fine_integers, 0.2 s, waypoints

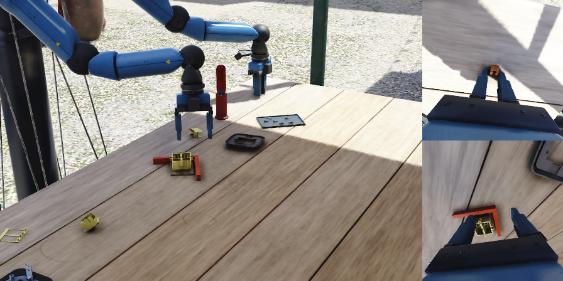R 612 -8 79, 11 -14 -98, 80 60 0, 79. L 499 608 15, 1 -1 -100, 3 100 0, 25. Base. Camera 1517 -1319 740, -50 77 -39, 84 54 -2
61164,-782,7855,13399,26612,-1230,7850,49853,60810,1458,539,31327,-80,2500,0,0,0

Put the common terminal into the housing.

61162,-778,7810,13509,26537,-1238,7950,49821,60829,1527,395,31311,-54,0,9,51,6
